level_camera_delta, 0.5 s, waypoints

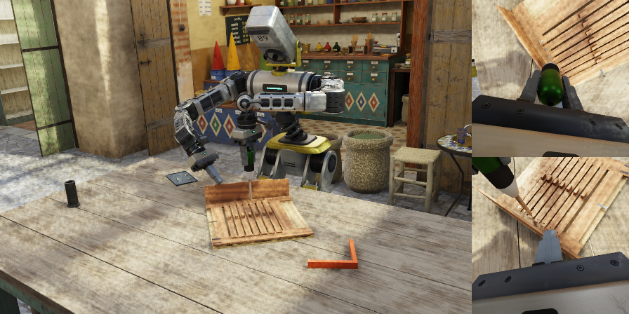R -96 575 1537, 57 70 -43, -60 0 -80, 0. L 15 501 1521, -1 100 -1, -60 -1 -80, 36. Base. Camera 677, -2 30 95, 100 6 0

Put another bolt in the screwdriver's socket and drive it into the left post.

R500503501501500500500 L501503502500500500490 B500500500
